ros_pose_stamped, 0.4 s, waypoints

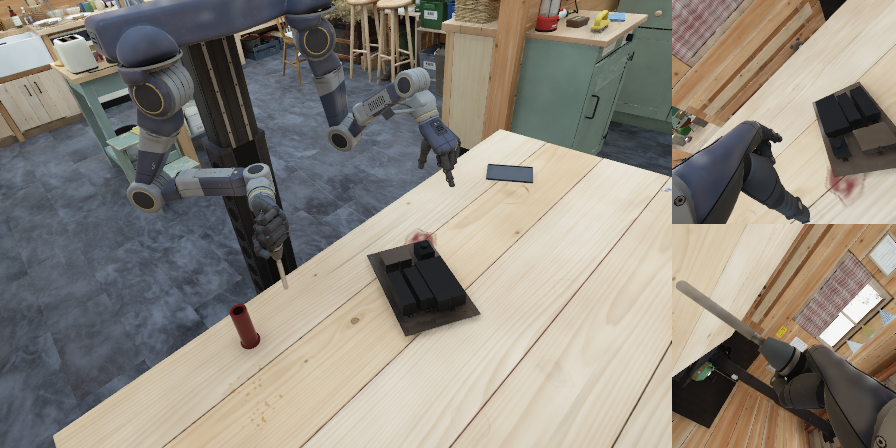R 384 -246 1036, 41 -91 -2, 91 41 1, 0, tips 35 64 103, 20 37 69, 6 36 68, -9 33 62, -22 38 55. L 442 271 981, 0 0 -100, -99 17 0, 70, tips 15 12 123, 16 -102 125, 6 -44 75, -10 -40 66, -21 -39 60. Base. Camera 979 -474 1562, -63 47 -62, 66 74 -12
right_pose: {position: {x: 0.3841, y: -0.2461, z: 1.0364}, orientation: {x: 0.388, y: 0.597, z: -0.379, w: 0.591}}
right_gripper: {position: 0.0000}
right_thumb: {thumb_x: 0.0352, thumb_y: 0.0636, thumb_z: 0.1028}
right_index: {index_x: 0.0198, index_y: 0.0366, index_z: 0.0688}
right_middle: {middle_x: 0.0055, middle_y: 0.0356, middle_z: 0.0682}
right_ring: {ring_x: -0.0094, ring_y: 0.0335, ring_z: 0.0618}
right_little: {little_x: -0.0222, little_y: 0.0376, little_z: 0.0545}
left_pose: {position: {x: 0.4420, y: 0.2708, z: 0.9813}, orientation: {x: -0.645, y: 0.764, z: 0.001, w: 0.001}}
left_gripper: {position: 0.0699}
left_thumb: {thumb_x: 0.0154, thumb_y: 0.0122, thumb_z: 0.1230}
left_index: {index_x: 0.0156, index_y: -0.1016, index_z: 0.1250}
left_middle: {middle_x: 0.0060, middle_y: -0.0438, middle_z: 0.0746}
left_ring: {ring_x: -0.0102, ring_y: -0.0404, ring_z: 0.0659}
left_little: {little_x: -0.0210, little_y: -0.0395, little_z: 0.0597}
base: {forward: 0.0000, left: 0.0000, turn_left: 0.000}

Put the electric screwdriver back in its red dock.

right_pose: {position: {x: 0.3660, y: -0.3251, z: 1.0715}, orientation: {x: 0.423, y: 0.584, z: -0.411, w: 0.558}}
right_thumb: {thumb_x: 0.0345, thumb_y: 0.0656, thumb_z: 0.1018}
right_index: {index_x: 0.0199, index_y: 0.0444, index_z: 0.0577}
right_middle: {middle_x: 0.0045, middle_y: 0.0437, middle_z: 0.0584}
right_ring: {ring_x: -0.0092, ring_y: 0.0415, ring_z: 0.0547}
right_little: {little_x: -0.0212, little_y: 0.0382, little_z: 0.0543}
left_thumb: {thumb_x: 0.0160, thumb_y: 0.0114, thumb_z: 0.1230}
left_index: {index_x: 0.0156, index_y: -0.1057, index_z: 0.1234}
left_middle: {middle_x: 0.0060, middle_y: -0.0439, middle_z: 0.0744}
left_ring: {ring_x: -0.0103, ring_y: -0.0406, ring_z: 0.0654}
left_little: {little_x: -0.0208, little_y: -0.0395, little_z: 0.0598}
base: {forward: 0.0000, left: 0.0002, turn_left: 0.000}
